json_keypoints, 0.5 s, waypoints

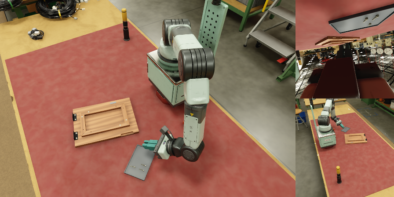R 319 242 833, 48 -71 -51, 83 56 0, 7. Camera 551 655 1690, -33 -57 -76, -86 51 -1
{"arm": {"points": [261.5, 327.2, 894.3, 308.0, 234.4, 832.5, 330.2, 249.3, 832.7]}}

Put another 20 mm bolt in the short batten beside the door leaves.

{"arm": {"points": [352.2, 213.8, 952.6, 380.7, 153.3, 852.5, 397.4, 164.3, 852.6]}}
